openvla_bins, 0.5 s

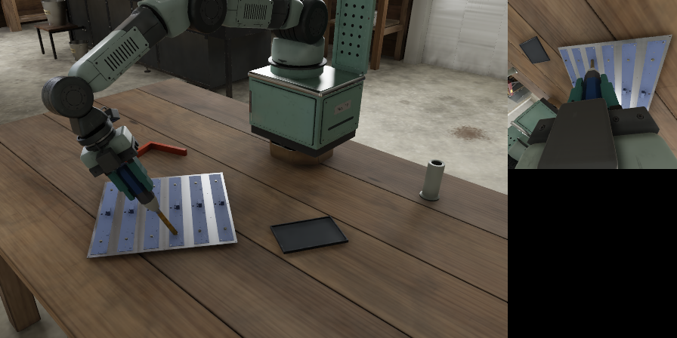R -232 38 905, 43 74 51, -88 46 9, 31. Camera 609, 0 -88 -48

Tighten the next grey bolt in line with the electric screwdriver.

157 120 115 141 113 148 1
